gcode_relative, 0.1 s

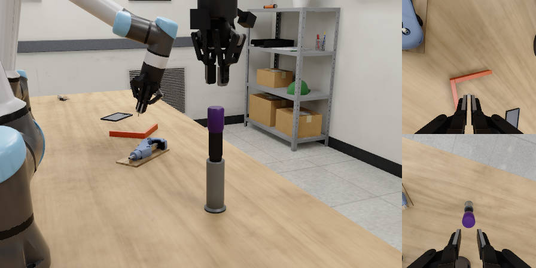R 476 -357 1056, 0 0 -100, 30 -96 0, 28. L 467 227 869, -28 20 -94, -67 66 34, 6. Camera 148 -1066 1163, 37 89 -29, 92 -38 0

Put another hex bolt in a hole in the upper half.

T2 G91 G1 X4.5 Y-18.1 Z0.0 A-3.4 B1.3 C-1.8 S0.3
